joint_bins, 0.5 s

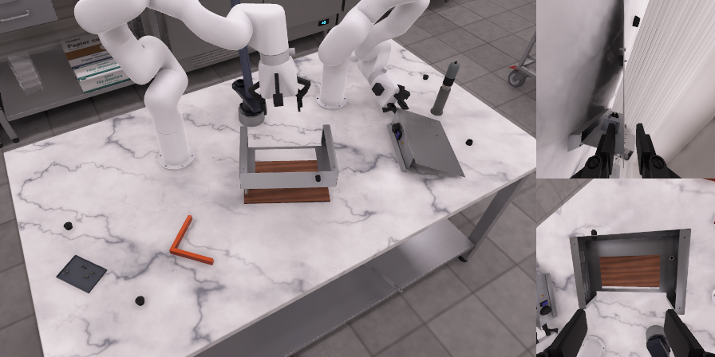R joints 48 -28 1 134 -4 65 80, 316 -60 299, 16 7 -99, -49 -86 -14, 89. L joints -35 33 -48 166 90 107 -79, 290 468 70, 98 -16 -12, 16 33 93, 26. Camera 1110 -552 1049, -58 33 -75, 49 87 0

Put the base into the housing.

128 128 128 128 128 128 128 255 137 124 142 130 150 123 133 75
